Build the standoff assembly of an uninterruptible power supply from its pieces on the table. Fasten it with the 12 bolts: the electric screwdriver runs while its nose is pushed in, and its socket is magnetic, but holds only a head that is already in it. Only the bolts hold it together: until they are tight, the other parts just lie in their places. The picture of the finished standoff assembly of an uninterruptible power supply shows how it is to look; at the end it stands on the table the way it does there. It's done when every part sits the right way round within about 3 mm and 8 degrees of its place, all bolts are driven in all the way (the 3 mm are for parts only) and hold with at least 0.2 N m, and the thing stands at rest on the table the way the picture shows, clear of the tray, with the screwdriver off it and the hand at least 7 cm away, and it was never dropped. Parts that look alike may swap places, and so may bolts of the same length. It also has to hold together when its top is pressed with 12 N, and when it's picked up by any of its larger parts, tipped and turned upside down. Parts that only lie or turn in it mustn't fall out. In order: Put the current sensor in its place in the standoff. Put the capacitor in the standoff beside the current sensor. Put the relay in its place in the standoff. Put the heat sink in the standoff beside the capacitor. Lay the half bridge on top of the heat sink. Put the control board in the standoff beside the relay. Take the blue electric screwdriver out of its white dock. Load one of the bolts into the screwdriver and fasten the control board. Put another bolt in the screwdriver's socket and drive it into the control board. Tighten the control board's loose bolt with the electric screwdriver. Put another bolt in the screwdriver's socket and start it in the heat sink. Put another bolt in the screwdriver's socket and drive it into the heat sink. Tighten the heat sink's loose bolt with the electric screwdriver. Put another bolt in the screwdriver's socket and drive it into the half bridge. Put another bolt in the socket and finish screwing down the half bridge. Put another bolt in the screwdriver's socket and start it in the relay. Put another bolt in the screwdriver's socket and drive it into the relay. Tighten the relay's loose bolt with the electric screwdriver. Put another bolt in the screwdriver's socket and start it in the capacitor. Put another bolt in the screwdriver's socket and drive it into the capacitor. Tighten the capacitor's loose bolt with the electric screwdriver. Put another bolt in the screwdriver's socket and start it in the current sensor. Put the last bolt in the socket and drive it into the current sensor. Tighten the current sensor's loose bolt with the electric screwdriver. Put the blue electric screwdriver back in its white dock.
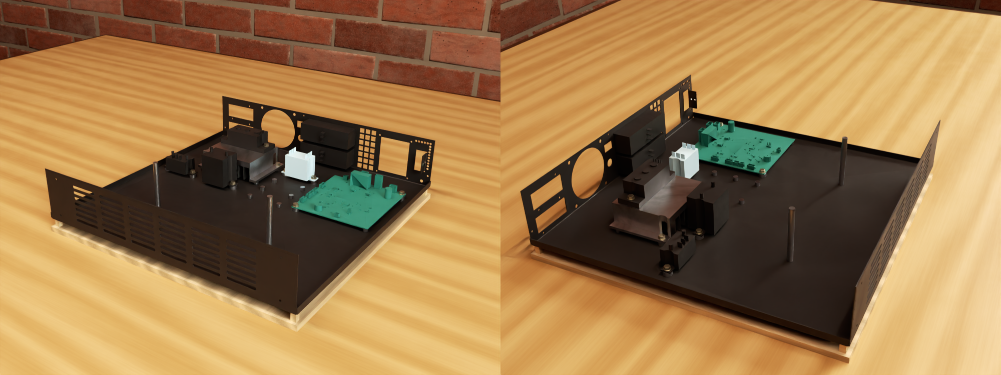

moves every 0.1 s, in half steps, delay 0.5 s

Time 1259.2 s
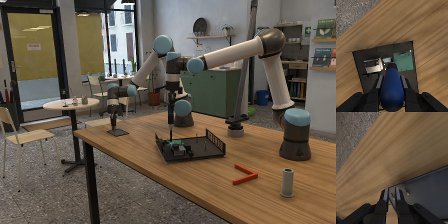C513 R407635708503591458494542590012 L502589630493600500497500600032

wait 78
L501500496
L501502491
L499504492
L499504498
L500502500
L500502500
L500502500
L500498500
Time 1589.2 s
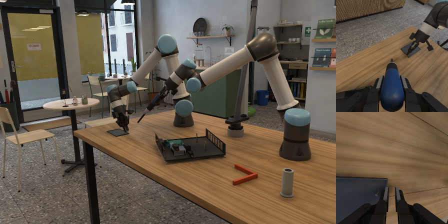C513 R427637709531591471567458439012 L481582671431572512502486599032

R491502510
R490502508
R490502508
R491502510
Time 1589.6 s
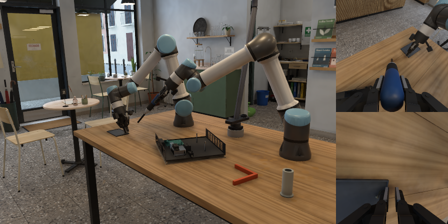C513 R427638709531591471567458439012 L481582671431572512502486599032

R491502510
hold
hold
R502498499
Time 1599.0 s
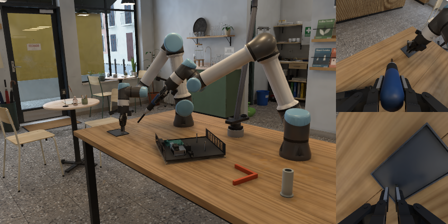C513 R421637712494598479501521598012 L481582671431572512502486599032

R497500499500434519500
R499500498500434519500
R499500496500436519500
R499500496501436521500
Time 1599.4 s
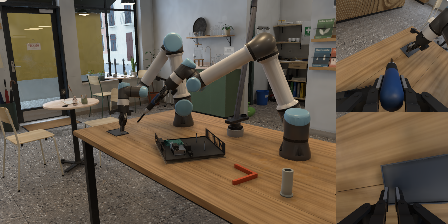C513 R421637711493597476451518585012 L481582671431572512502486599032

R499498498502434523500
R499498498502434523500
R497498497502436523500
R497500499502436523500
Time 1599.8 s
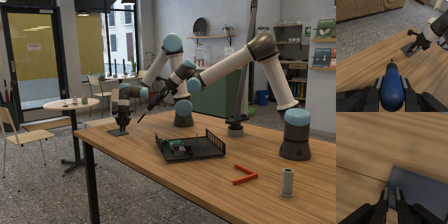C513 R421637710492596472414508550012 L481582671431572512502486599032

R499500498500436525500
R501500496500436525500
R499498498502442523500
R498498501502468512500
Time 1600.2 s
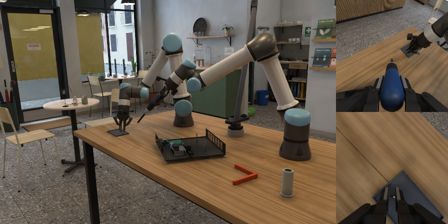C513 R420636710491595469400491503012 L481582671431572512502486599032

R500500500501490504500
hold
hold
hold
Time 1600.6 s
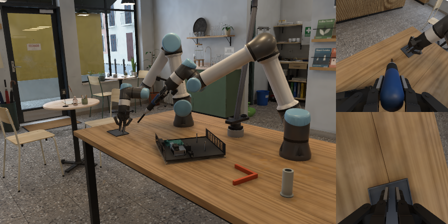C513 R420636709489593465415473455012 L481582671431572512502486599032

hold
hold
hold
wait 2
R500500500499488504500
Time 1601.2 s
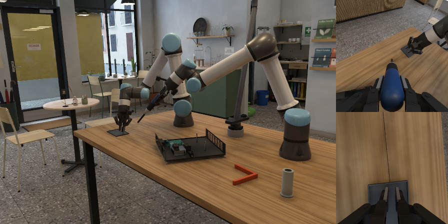C513 R420636709489593464420471448012 L481582671431572512502486599032

R499498498502464516500
R499500498502446525500
R499500496502440525500
R499502496502448523500
R499504498500458519500
R500504500500472513500
R500504500501482508500
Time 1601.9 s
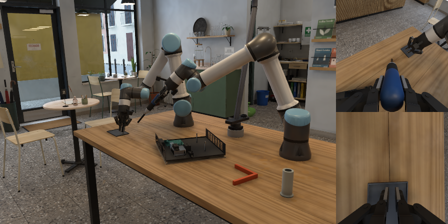C513 R420636709489592463429467438012 L481582671431572512502486599032

R500506500501492504500
R500508500501498502500
R502508499
R502506499
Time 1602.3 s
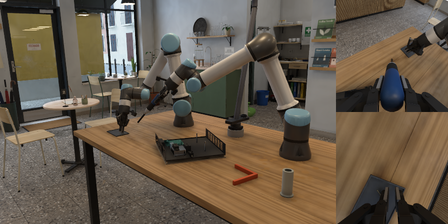C513 R420637709488591460465458416012 L481582671431572512502486599032

R501502502
R500500506
R501500508
R503500508
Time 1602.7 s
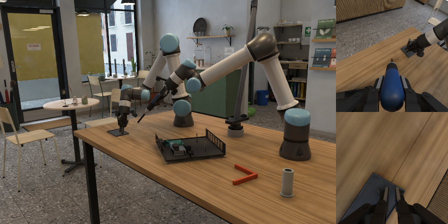C513 R420638709488591460474458413012 L481582671431572512502486599032

R503500508
hold
R500498500
R499494496
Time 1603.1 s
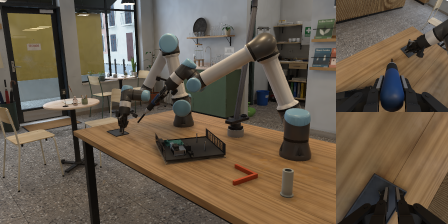C513 R420639709488591460474458413012 L481582671431572512502486599032

R499490496501502497500
R502488499507506495500
R503490503514516491500
R505498507524528483500
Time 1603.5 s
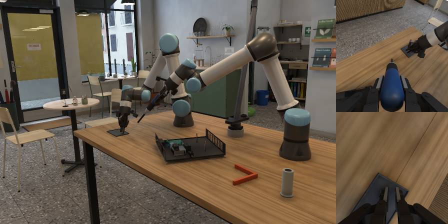C513 R420639711488591459474458413012 L481582671431572512502486599032

R507502508533536478500
R507504508537540479500
R506504506535538484500
R505504507530532488500
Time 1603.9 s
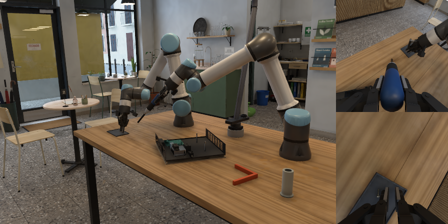C513 R420637710488592462472460413012 L481582671431572512502486599032

R504502505521520493500
hold
R500500500502502499500
hold
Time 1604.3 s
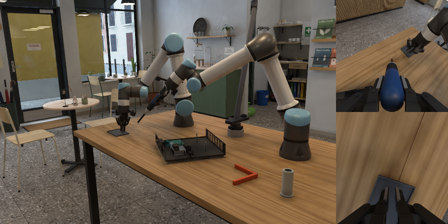C513 R422637712495599484446484417012 L481582671431572512502486599032

hold
hold
R500500500
hold
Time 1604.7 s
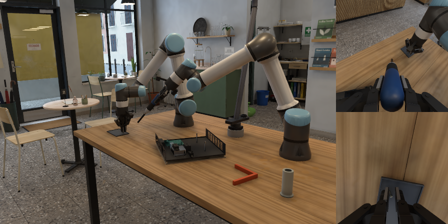C513 R423637713500600500433500426012 L481582671431572512502486599032

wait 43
R501500502502500499500
R501500504505500496500
R502498506511502490500
R505498509517502481500
R507496513522502478500
R506496517527504474500
R505498515527504476500
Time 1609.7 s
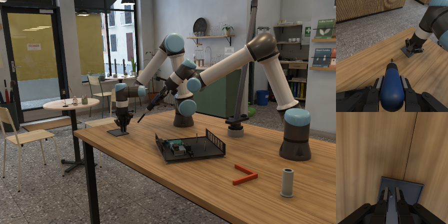C513 R422637713500600501432500426012 L481582671431572512502486599032

R505500513524502477500
R503500509517502483500
R502502506511502490500
R501504502
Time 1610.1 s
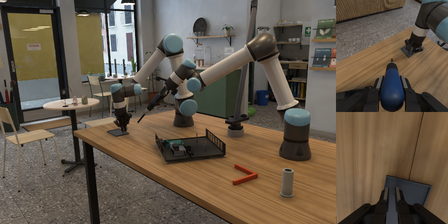C513 R424637715512599512432517428012 L481582671431572512502486599032

R500508500
R500508500
R501506502
R497504499
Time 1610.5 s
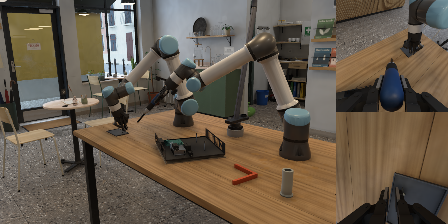C513 R425637718528592528435539435012 L481582671431572512502486599032

R494502494
R490500491
R490500489
R492500490
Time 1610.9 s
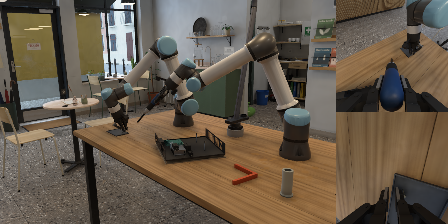C513 R425638718530591530436542436012 L481582671431572512502486599032

hold
R500500500
R503494503
R503490503498496501500
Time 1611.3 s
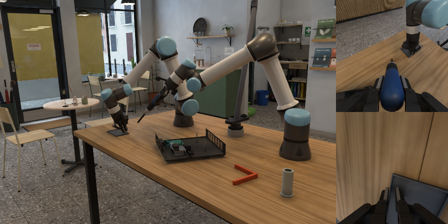C513 R423639717530591530436542436012 L481582671431572512502486599032

R500488500492492503500
R499492496484484508500
R497498492473472514500
R497502491466462518500
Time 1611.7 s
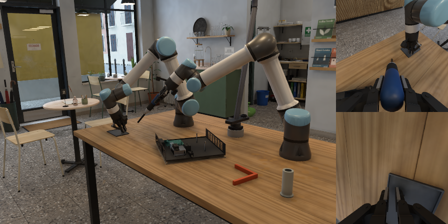C513 R422638716530591530436542436012 L481582671431572512502486599032

R497504491466460523500
R497504491470464523500
R499504492475470519500
R499502496486480514500
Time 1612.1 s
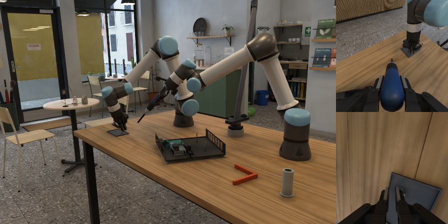C513 R423636716525593526440536429012 L481582671431572512502486599032

R499500498494492506500
hold
hold
hold
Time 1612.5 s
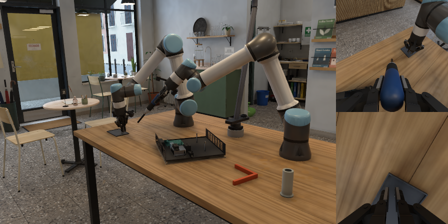C513 R422637714506600507460509409012 L481582671431572512502486599032

hold
hold
hold
hold
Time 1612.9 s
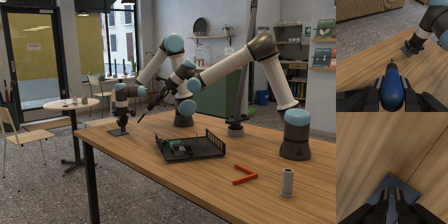C513 R422637713500600500468500405012 L481582671431572512502486599032

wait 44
R500502500500500500497
R498504501
R497506499
R497506499
R500508500
R501508502
R500508500
R500508500
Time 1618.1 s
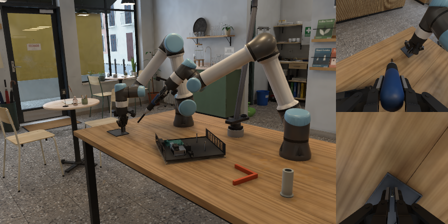C513 R422638713500600500467500405008 L481582671431572512502486599032

R500506500
hold
R500504500500500500495
hold
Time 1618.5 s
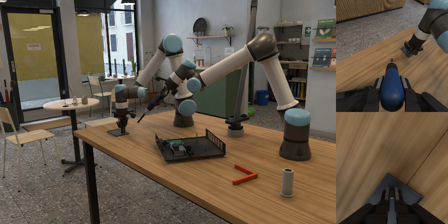C513 R421640713500600500467500405008 L481582671431572512502486599032

hold
hold
hold
hold
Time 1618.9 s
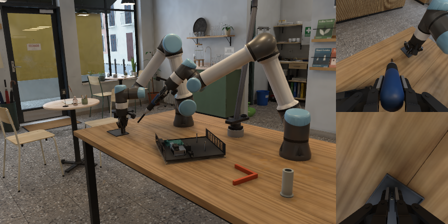C513 R421640713500600500467500405008 L481582671431572512502486599032

R500502500
R500500500
R500494500
R499486498500502500500
R501478497499508498500
R506476494500518494500
R509474488499530492500
R511478483500542489500
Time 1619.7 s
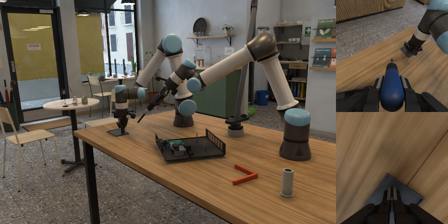C513 R421640713500600500467500405002 L481582671431572512502486599032

R514482478502552487500
R517486475501560485500
R516488473503562484500
R516488473505562483500
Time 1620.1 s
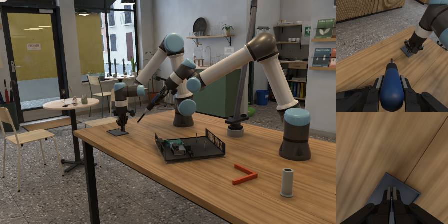C513 R422636712502600500461500408002 L481582671431572512502486599032

R518488473509564482500
R516488473509562482500
R516488473510562481500
R517488475512562481500
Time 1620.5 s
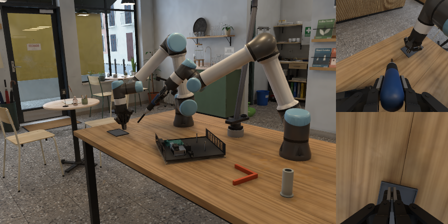C513 R425632708510599498429506430002 L481582671431572512502486599032

R517490475514560480500
R516488473516560480500
R516488473517558481500
R519488474519560481500
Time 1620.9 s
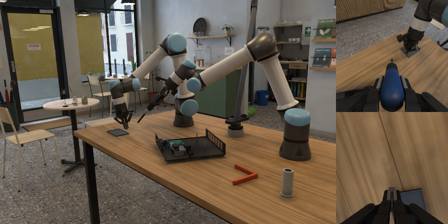C513 R429629702521598496406519471002 L481582671431572512502486599032

R518490473521558480500
R516490473522558479500
R517490475524556479500
R516488473526556478500
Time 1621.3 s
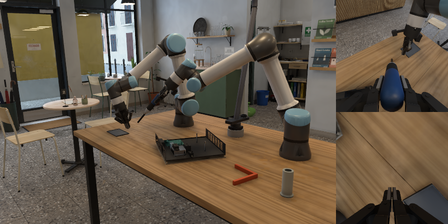C513 R433627696533594494408533519002 L481582671431572512502486599032

R516488473528556477500
R516486473529554479500
R516488473531554479500
R517488475531550479500
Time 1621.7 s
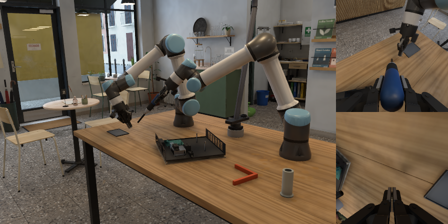C513 R437624690543590492432538562002 L481582671431572512502486599032

R515488478531546479500
R512490479526540483500
R511494483520530485500
R507496491513520489500
